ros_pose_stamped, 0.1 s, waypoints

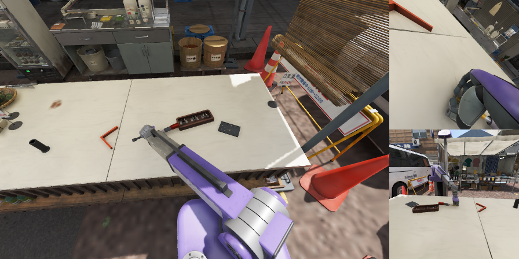R 633 428 759, -2 -3 -100, 96 29 -3, 0, tips 18 35 104, 18 61 105, 6 36 87, -8 31 78, -18 32 70. Base. Head -5 54. Camera 29 166 1653, 59 -5 -81, -9 -100 0
pose: {position: {x: 0.6328, y: 0.4278, z: 0.7586}, orientation: {x: -0.597, y: -0.802, z: 0.017, w: 0.000}}
gripper: {position: 0.0000}
thumb: {thumb_x: 0.0179, thumb_y: 0.0352, thumb_z: 0.1043}
index: {index_x: 0.0184, index_y: 0.0611, index_z: 0.1046}
middle: {middle_x: 0.0063, middle_y: 0.0363, middle_z: 0.0866}
ring: {ring_x: -0.0085, ring_y: 0.0311, ring_z: 0.0780}
little: {little_x: -0.0183, little_y: 0.0325, little_z: 0.0701}
base: {forward: 0.0000, left: 0.0000, turn_left: 0.000}
head: {pan: -0.088, tilt: 0.942}

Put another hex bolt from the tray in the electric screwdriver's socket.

pose: {position: {x: 0.6325, y: 0.4274, z: 0.7662}, orientation: {x: -0.598, y: -0.802, z: 0.018, w: 0.001}}
thumb: {thumb_x: 0.0179, thumb_y: 0.0355, thumb_z: 0.1050}
index: {index_x: 0.0187, index_y: 0.0606, index_z: 0.1040}
middle: {middle_x: 0.0062, middle_y: 0.0366, middle_z: 0.0862}
ring: {ring_x: -0.0091, ring_y: 0.0307, ring_z: 0.0772}
little: {little_x: -0.0181, little_y: 0.0327, little_z: 0.0707}
base: {forward: -0.0001, left: -0.0008, turn_left: 0.000}
